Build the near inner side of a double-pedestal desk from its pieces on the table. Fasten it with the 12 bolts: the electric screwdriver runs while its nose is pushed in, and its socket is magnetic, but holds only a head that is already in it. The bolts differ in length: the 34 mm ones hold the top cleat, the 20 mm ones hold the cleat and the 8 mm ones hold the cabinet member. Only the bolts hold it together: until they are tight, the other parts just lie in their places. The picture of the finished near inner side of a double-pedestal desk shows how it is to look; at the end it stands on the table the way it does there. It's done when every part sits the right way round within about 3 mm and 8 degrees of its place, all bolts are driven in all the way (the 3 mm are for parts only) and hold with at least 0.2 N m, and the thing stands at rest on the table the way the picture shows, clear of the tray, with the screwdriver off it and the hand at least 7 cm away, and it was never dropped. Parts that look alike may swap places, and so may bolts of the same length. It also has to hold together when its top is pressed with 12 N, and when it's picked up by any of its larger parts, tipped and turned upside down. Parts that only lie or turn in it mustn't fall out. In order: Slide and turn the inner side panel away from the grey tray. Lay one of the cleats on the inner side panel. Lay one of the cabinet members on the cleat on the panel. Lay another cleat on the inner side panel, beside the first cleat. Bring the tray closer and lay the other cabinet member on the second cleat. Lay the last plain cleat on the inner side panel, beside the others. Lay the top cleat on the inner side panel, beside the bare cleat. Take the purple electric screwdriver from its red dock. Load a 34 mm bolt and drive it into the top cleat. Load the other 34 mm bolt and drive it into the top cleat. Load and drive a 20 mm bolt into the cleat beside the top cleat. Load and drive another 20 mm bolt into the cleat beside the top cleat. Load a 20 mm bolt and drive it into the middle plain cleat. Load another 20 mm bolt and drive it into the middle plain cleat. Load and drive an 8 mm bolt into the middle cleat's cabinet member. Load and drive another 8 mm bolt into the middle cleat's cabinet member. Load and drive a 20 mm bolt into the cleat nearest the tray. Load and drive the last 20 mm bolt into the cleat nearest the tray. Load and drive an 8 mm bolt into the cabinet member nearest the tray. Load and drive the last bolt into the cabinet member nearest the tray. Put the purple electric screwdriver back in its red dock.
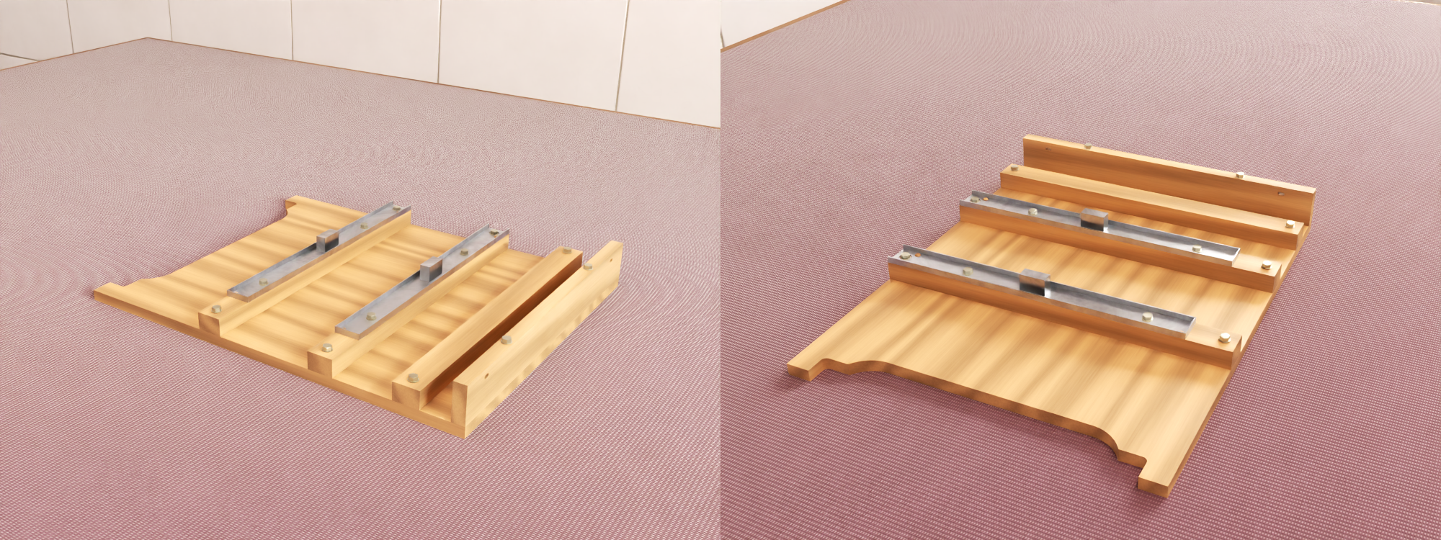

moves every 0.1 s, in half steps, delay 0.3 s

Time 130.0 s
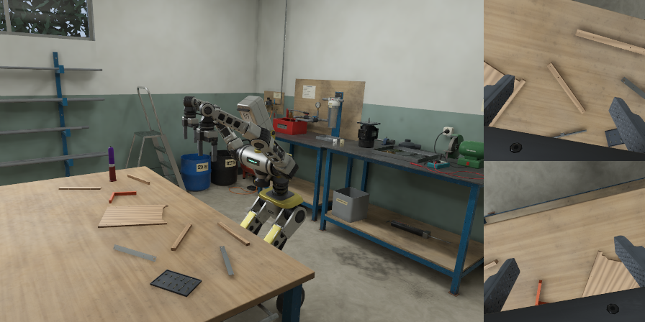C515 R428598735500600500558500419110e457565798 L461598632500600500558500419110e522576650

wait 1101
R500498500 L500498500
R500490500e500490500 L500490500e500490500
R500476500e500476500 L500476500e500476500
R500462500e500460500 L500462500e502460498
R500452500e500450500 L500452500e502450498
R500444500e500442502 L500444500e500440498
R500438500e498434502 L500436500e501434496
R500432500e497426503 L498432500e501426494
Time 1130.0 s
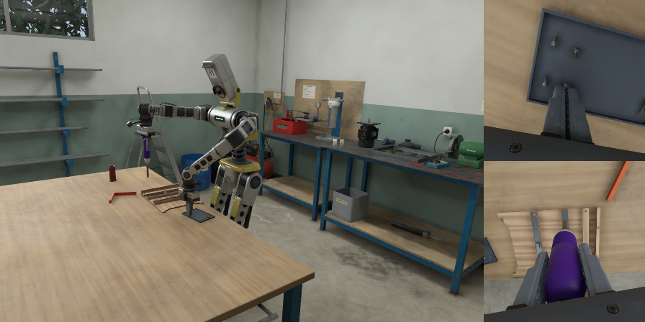C515 R373607706499600500429499570033e385562777 L436679659500600500573500432001e492579653

R532502495 L494464509509488506500
R542504495 L493456515516480510500
R546504494 L489452522523470515500
R551502491 L485456531532460520500e547490492
R552502489 L481462539540454521500
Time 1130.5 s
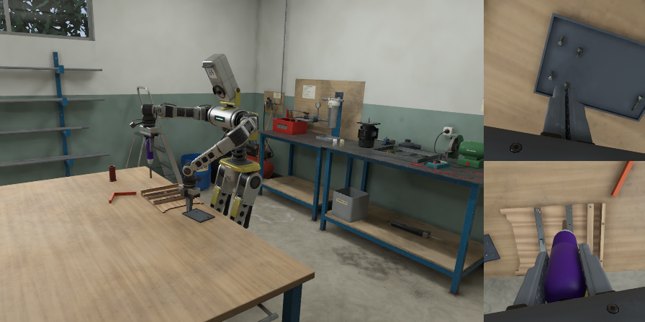C515 R379608705499600500429499570033e385563777 L436671661496600506579507439001e497575652

R552502489 L478468544547450521500
R549504491 L477472548551450520500
R549500491 L474474552554452516500
R551500491 L474476554557454513500
R553500491 L474478554561456510500
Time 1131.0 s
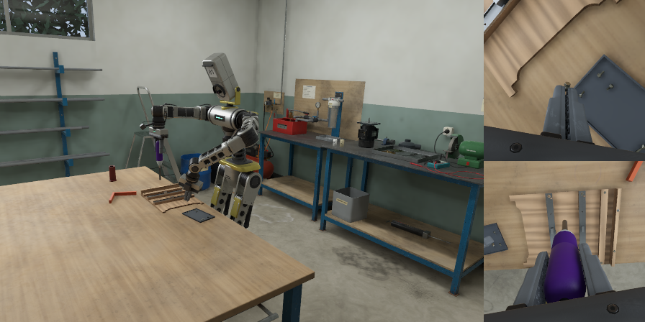C515 R393609703499600500429499570033e386563774 L430661671470589535591537484001e510577651

R553500491 L476482554564460508500
R553500491 L478486552565464504500
R551502491 L478490550567468503500
R551502491 L477494546567474501500
R545502492 L480498543564478500500
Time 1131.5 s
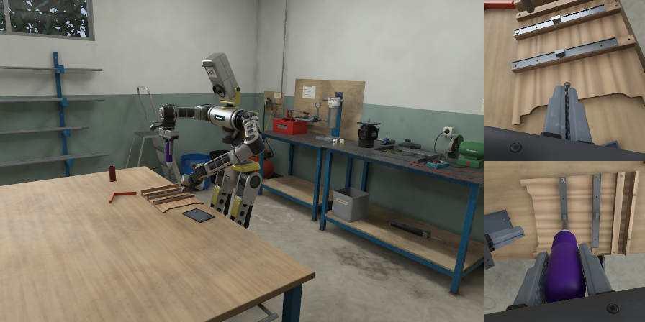C515 R407610700499600500429499570033e389563770 L424656686445558560583536542001e516588653

R539500492 L484502535555482500500
R530500494 L488506526543488499500e492542519
R521500497 L492504519529492500500
R511500498 L495502511516496500500
L499500506
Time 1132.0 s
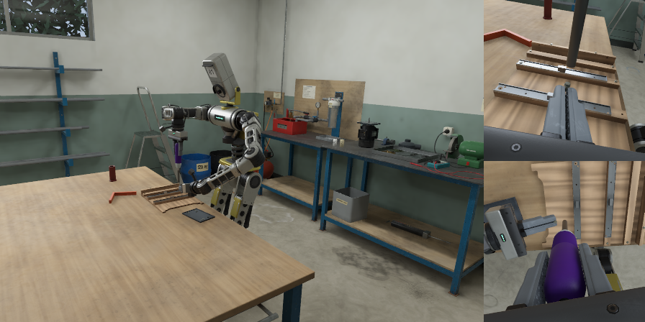C515 R418611698499600500429499570033e393564766 L419656696432522570573505568001e516603659

L502500502502500500500
R500498500
L500500500
hold
hold
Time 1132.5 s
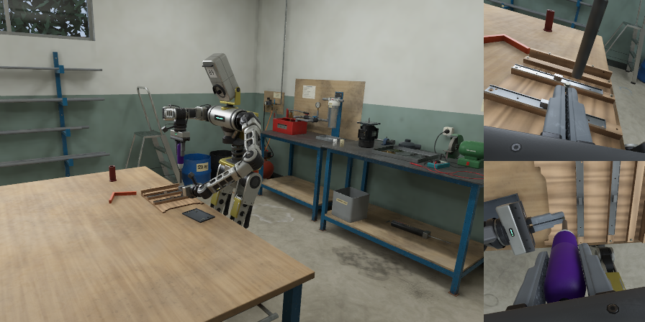C515 R419611698499600500429499570033e394564765 L418656697431517570571500570001e515605660

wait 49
R500498498
R499502496
R497506493
R497506493
R497504493
R497504497
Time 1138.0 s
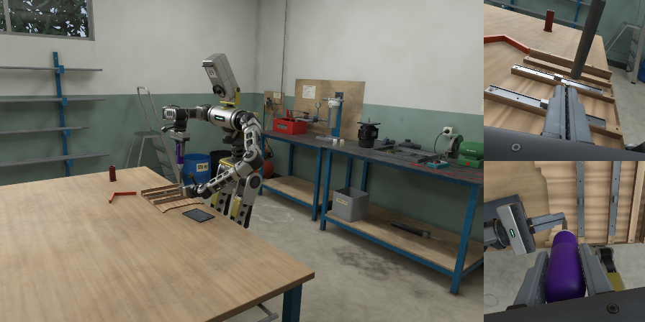C515 R419612697499600500429499570033e394564765 L418656697431517570572500570001e515605660

R498504500
hold
R500502500
R500504500
R500504500
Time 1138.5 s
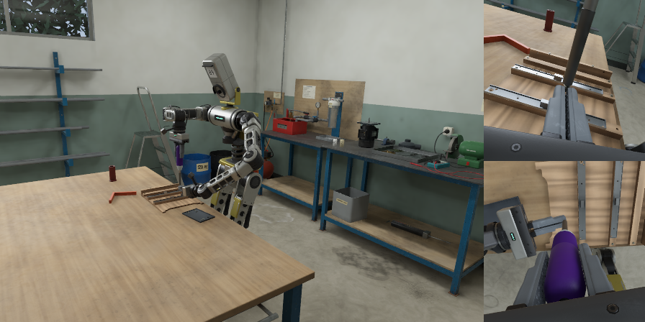C515 R418613696499600500429499570033e394565764 L418656697431517570572500570001e515605660

R502504500
R502506500
R500508502
R500508502
R500508500
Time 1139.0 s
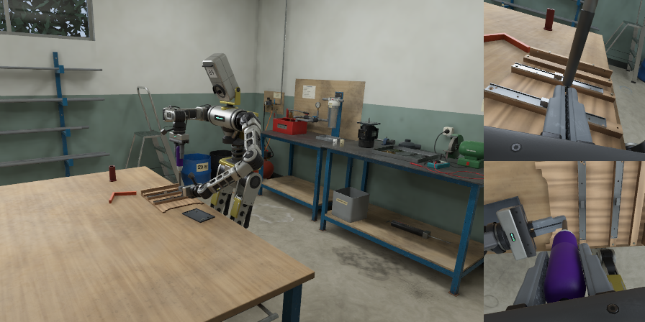C515 R419614696499600500429499570033e395565764 L418657697431518570571500570001e515605660

R502510500
hold
hold
hold
hold
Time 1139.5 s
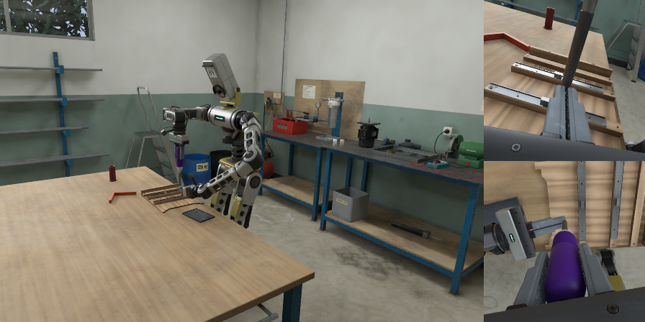C515 R418615696498600500429499570033e394566764 L418657697431518570572500570001e515605660

hold
R502500500
R502494500
R502492500
hold
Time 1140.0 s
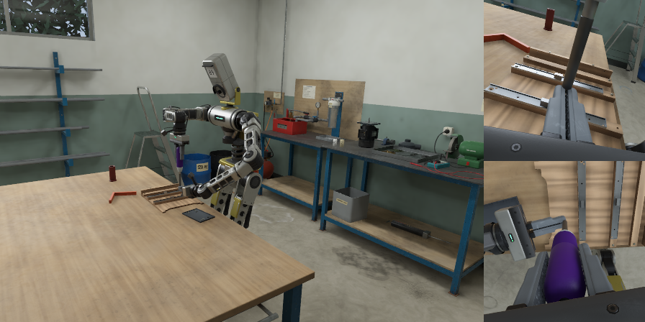C515 R419615696498600500429499570033e394566764 L418656697431517570572500570001e515605660

hold
hold
hold
R500498500
hold
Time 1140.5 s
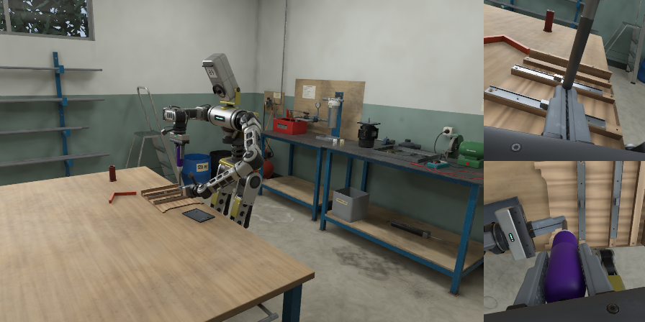C515 R419614696498600500429499570033e395565764 L418656697431517571572500570001e515605660

hold
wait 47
L500500500500500500514
L500500500500500500505
L500500500500500500505
hold
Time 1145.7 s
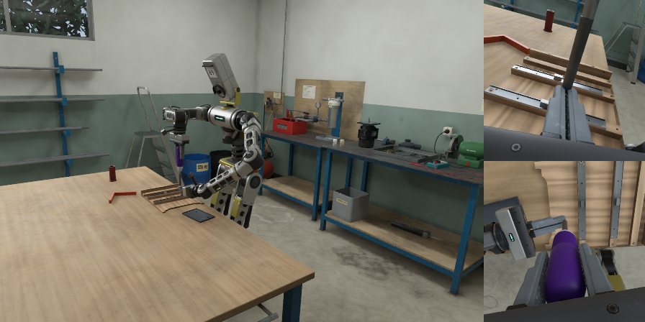C515 R419615696498600500429499570033e394565764 L418656697431517570572500570001e515605660

hold
hold
hold
hold
L500500500500500500504
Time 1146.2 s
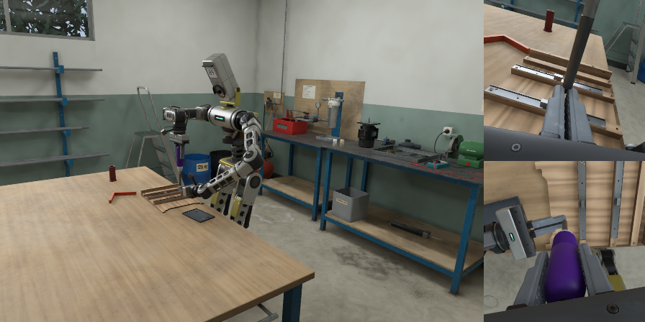C515 R419614696499600500429499570033e394565764 L418656697431517570572500570008e515605660

L502498498
L505498495
L510496490
R498500502 L511496488
R491502504 L511496488
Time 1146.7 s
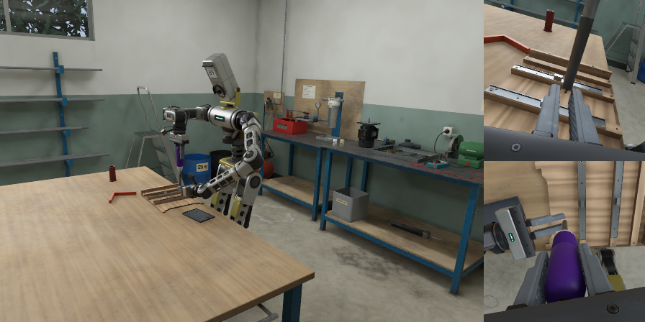C515 R419615696499600500429499570033e394565764 L419656697431517571572500570012e515605660

R482504508 L508498492498500498500
R470506514 L500502500497502497500
R459512519 L489504512495502495503
R447516525 L478506524492504492500
R441518528 L468508532488506491495
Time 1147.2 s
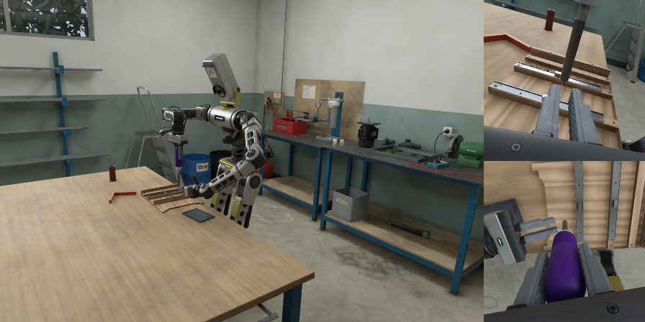C515 R415616698499600500429499570033e392566766 L421655694432518571572500570012e517603659

R438518531 L461510538486506489500
R435520533 L456512541485506486500
R435520535 L453510543483506486500e435478496
R435520535 L453510545483506486500
R442520532 L455512547483506486500
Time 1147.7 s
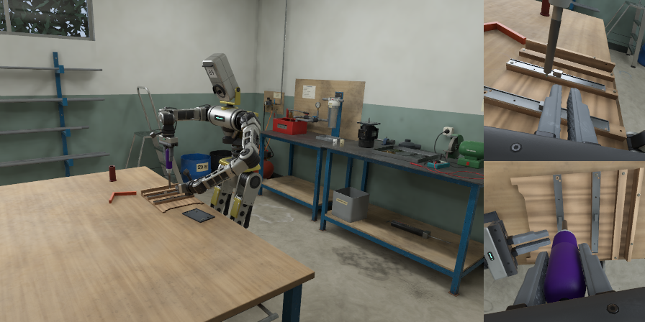C515 R399621705499600500429499570033e385569776 L412658703437532571575501566009e507602658

R451520526 L455514547483506486500
R461518518 L455512545483506486503
R473518512 L458512542485506486503
R486516507 L463512535486506489495
R495514505 L471512528488504491500
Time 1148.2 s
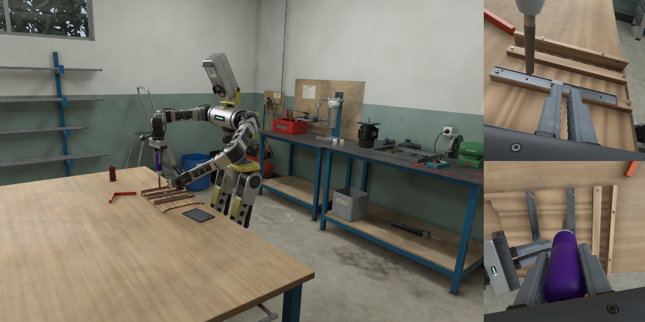C515 R385627713499600500429500570033e380572785 L400661715447551568579501561012e487595660

R498508502 L479514520491502494500
R500504500 L486516515495502495500
L494518509497502497500
R502500500 L498518502
L500516500
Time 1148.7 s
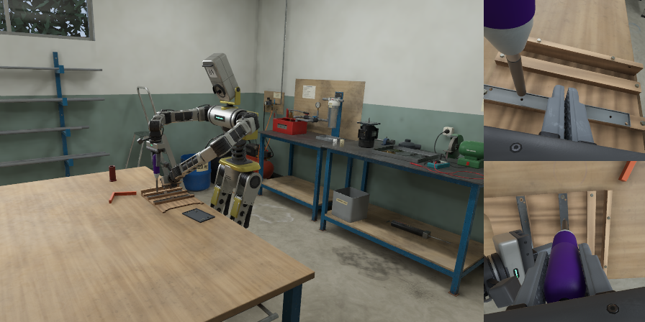C515 R383631714499600500429499570033e380573786 L392665722454561565581500558003e473591665

L500510500
L500506500
L500504500
hold
hold
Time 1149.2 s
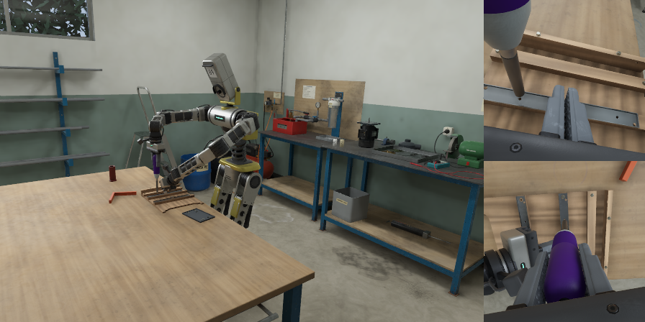C515 R383631714499600500429499570033e380574786 L392668723454561564582500558003e473593667

hold
hold
hold
hold
hold
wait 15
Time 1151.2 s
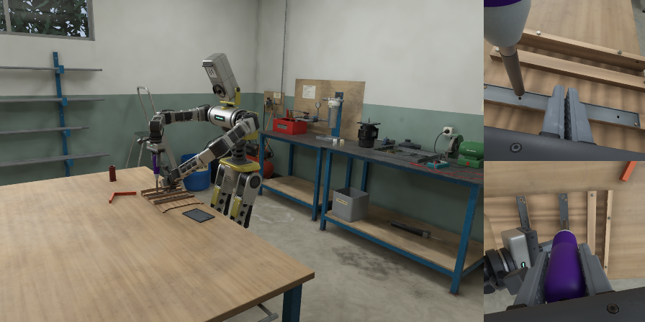C515 R383631714499600500429499570033e380574786 L392669723454561564582500558003e473593667

hold
hold
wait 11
R500504498
R498508498
R498510498
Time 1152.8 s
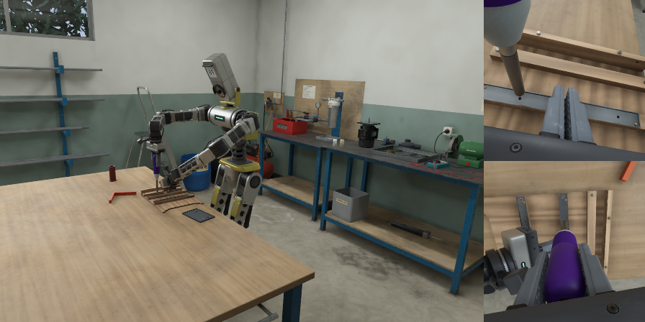C515 R383631714499600500429499570033e380574786 L392669723454561564582500558003e473593667

R498508500
R500506500
R500502500
R500502500
R502502500
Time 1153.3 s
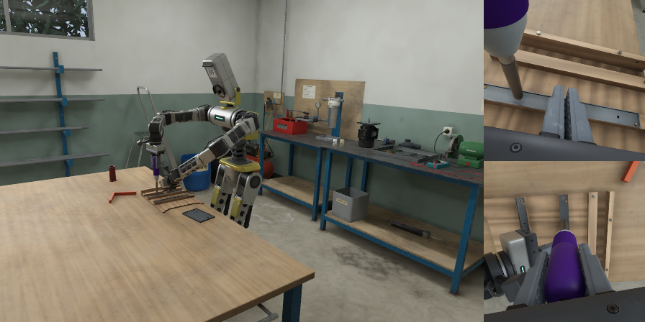C515 R383634714499600500429499570033e380575786 L392669723454561564582500558003e473593667

R502502500
R500502500
R500502500
R500502500
R500502500
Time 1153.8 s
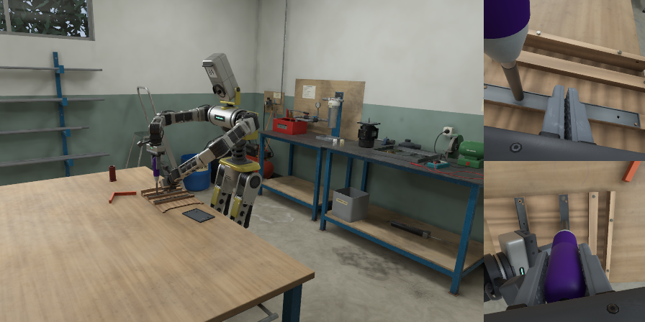C515 R383635714499600500429499570033e380575786 L392669723454561564582500558003e473593667

R500504500
hold
R500498500
hold
hold
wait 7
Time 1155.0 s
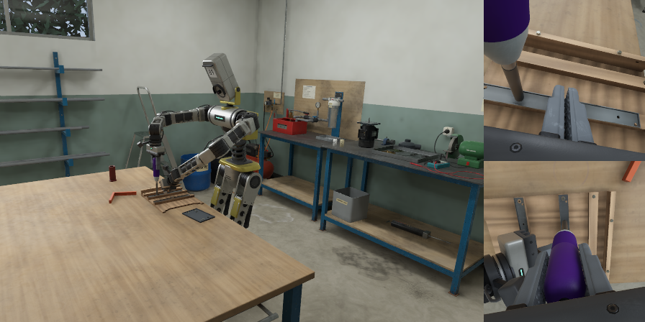C515 R383635714499600500429499570033e380576786 L392669723454561564582500558003e473593667

R500502500
R500508500
R500512500
R500512500
R500512500
R500512500
R500512500
R500512500
R500514500
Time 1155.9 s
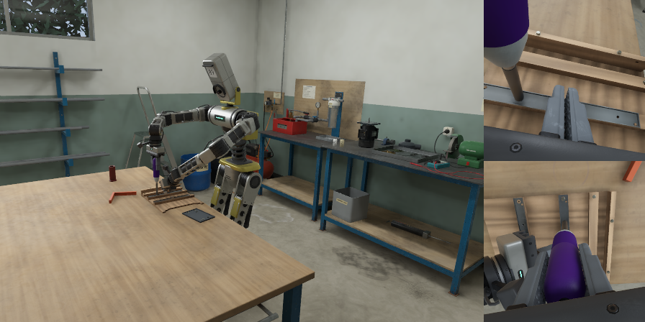C515 R383636714499600500429499570033e380576786 L392669723454561564582500558003e473593667

hold
R500516500
hold
hold
hold
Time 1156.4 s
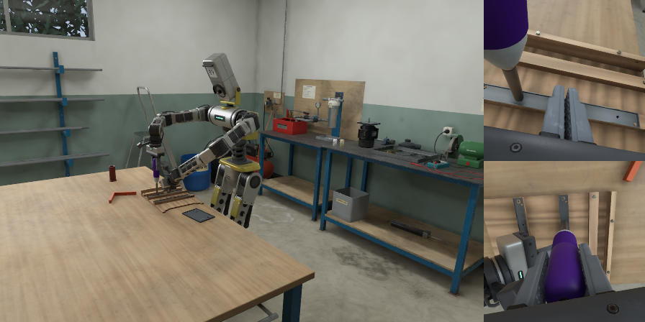C515 R383636713499600500429499570033e381576785 L392669723454561564582500558003e473593667

hold
R500516500
hold
hold
R500516502
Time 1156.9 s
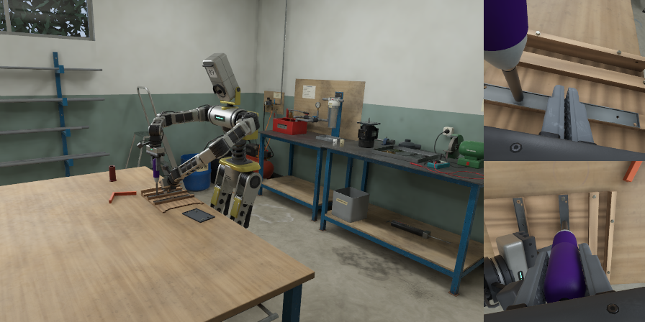C515 R383636713499600500429499570033e381576785 L392669723454561564582500558003e473593667

hold
R500516500
R500516500
hold
hold
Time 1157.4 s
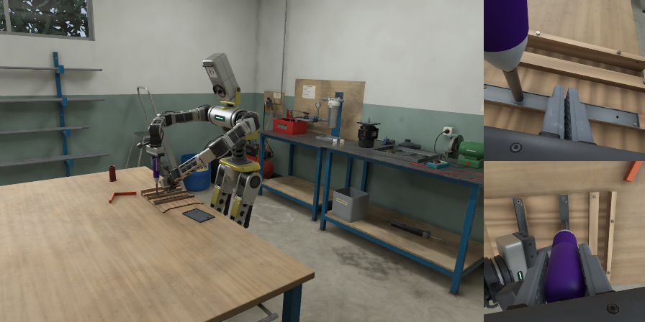C515 R383637713499600500429499570033e381576786 L392669723454561564582500558003e473593667

R500516500
hold
hold
hold
hold
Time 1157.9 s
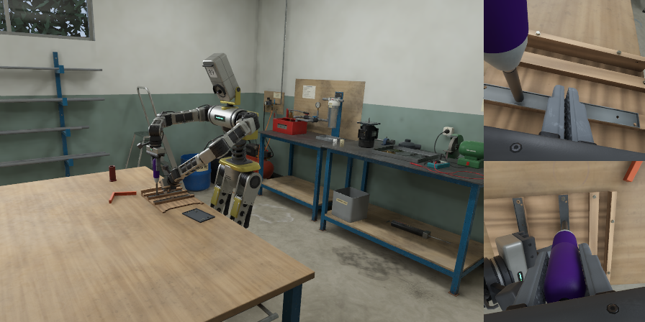C515 R383637713499600500429499570033e381576785 L392669723454561564582500558003e473593667

hold
hold
R500516500
hold
hold
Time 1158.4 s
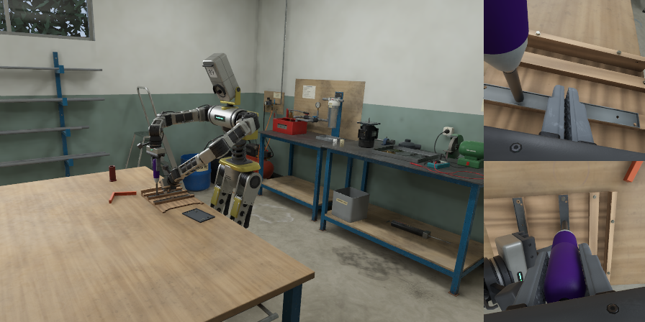C515 R383637713499600500428499570033e381577785 L392669723454561564582500558003e473593667

hold
hold
hold
hold
Re501522504
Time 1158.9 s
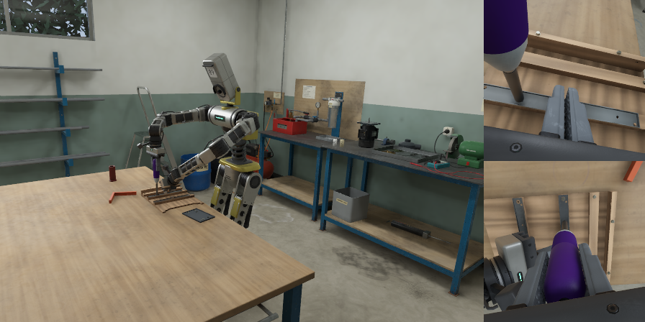C515 R383637713499600500429499570033e381577785 L392669723454561564582500558003e473593667

hold
hold
hold
hold
hold
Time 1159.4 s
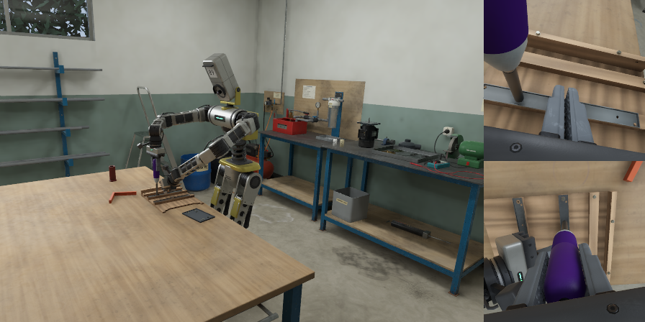C515 R383637713499600500429499570033e381578785 L392669723454561564582500558003e473593667

hold
hold
hold
hold
hold
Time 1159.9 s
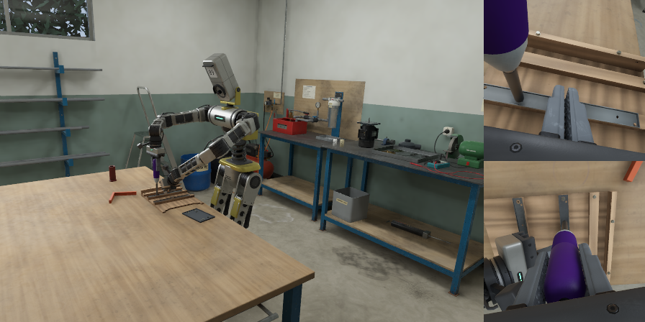C515 R383637713499600500429499570033e381578785 L392668723454561564582500558003e473593667

hold
hold
hold
hold
hold
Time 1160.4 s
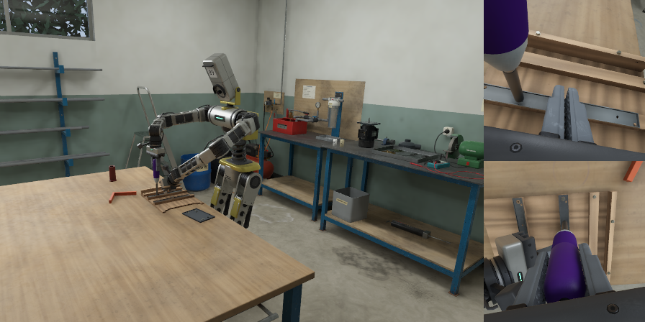C515 R383637713499600500429499570033e381578785 L392669723454561564582500558003e473593667

hold
hold
hold
hold
hold
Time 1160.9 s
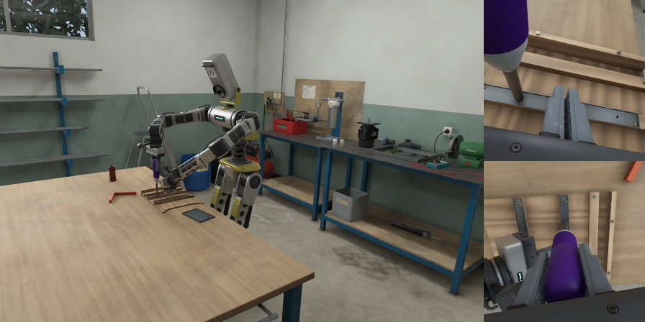C515 R383637713499600500429499570033e381578785 L392669723454561564582500558003e473593667

hold
hold
hold
hold
hold
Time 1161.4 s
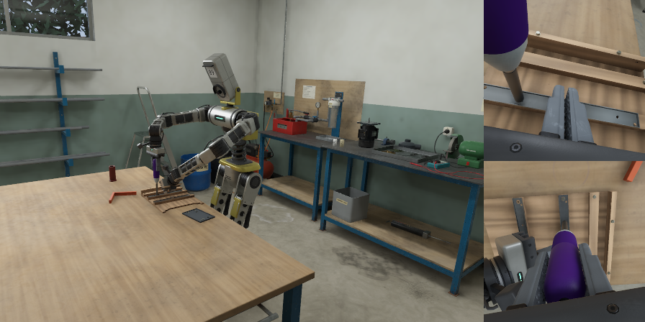C515 R383637713499600500429499570033e381578785 L392668723454561564582500558003e473593667

hold
hold
hold
hold
hold
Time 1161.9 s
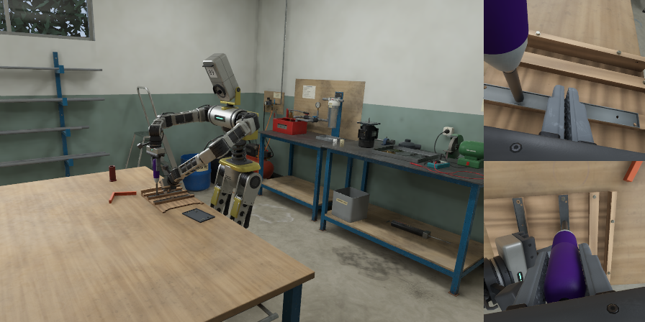C515 R383637713499600500429499570033e381578785 L392668723454561564582500558003e473593667

hold
hold
L498502500
L498504500
R500514500 L498506500
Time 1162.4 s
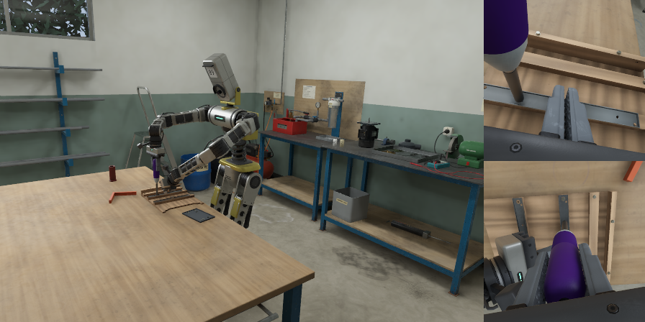C515 R383637713499600500429499570033e381578785 L392668723454561564582500558003e473593667

R500510500 L500508498
R500506500 L500506498
R500500500 L498504498
R500496500
R500494500 L500504500
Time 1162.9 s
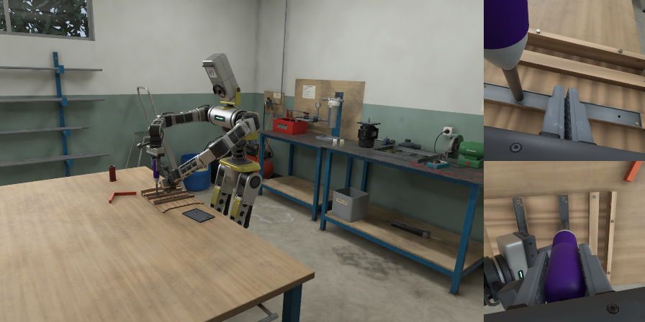C515 R383637713499600500429499570033e381578786 L392670723454561564582500558003e473594667

R500490500
R498484500
R498476500
R500474502
R500464500 L502498500
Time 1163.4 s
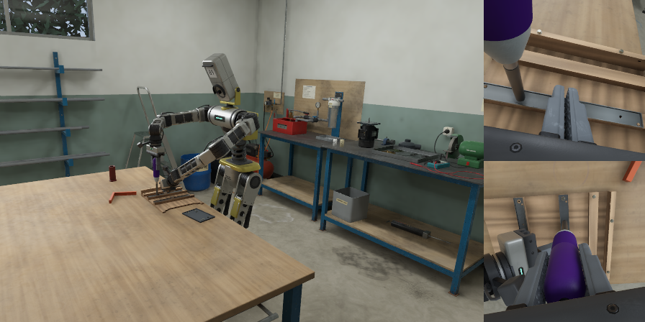C515 R382634713499600500429499570033e380577786 L392669723454561565582500558003e473594667

R500452500 L504492499498500500500
R500444500 L510476490491506502500
R500442502 L521466478483512504504
R498442500 L537464455470522508500
R500444500 L553470436457534509505
